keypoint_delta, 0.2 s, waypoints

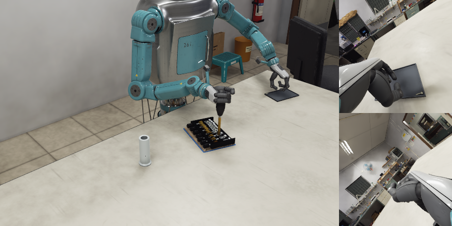R 260 616 1259, 95 -6 -31, -32 -3 -95, 0, tips 36 63 103, 20 34 72, 5 33 71. L 559 803 1703, -8 98 -16, -80 3 60, 3, tips 18 -34 106, 18 -60 108, 7 -43 74. Base. Camera 823, 0 48 88, 100 0 0

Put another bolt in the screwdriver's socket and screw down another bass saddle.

R500502500499498500499499500t498503499i503510484m501511486 L499500499504499499497500505t500500500i500500500m500500500 B500500500
